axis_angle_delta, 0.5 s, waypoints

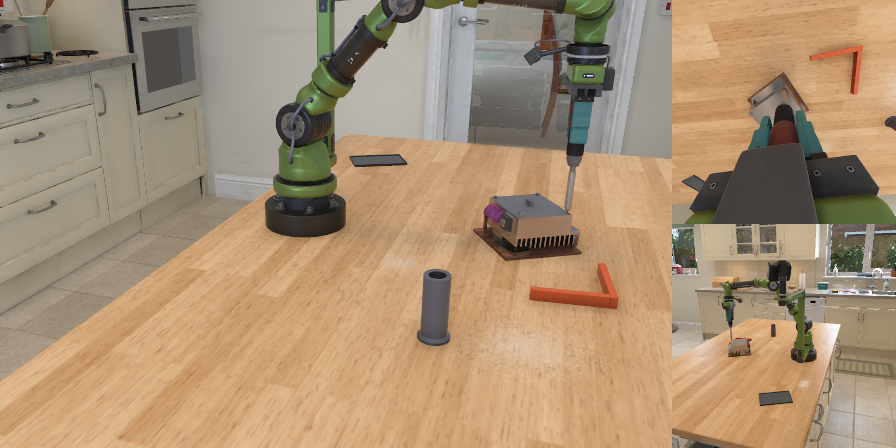R 513 15 228, 1 1 -100, 10 -100 -1, 35. Camera 464 -1164 485, -30 88 -36, 95 32 0

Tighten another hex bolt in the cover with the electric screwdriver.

position: -0.1 0.0 -0.7; rotation: -0.16 0.98 -0.11 0.6; gripper: 0.0
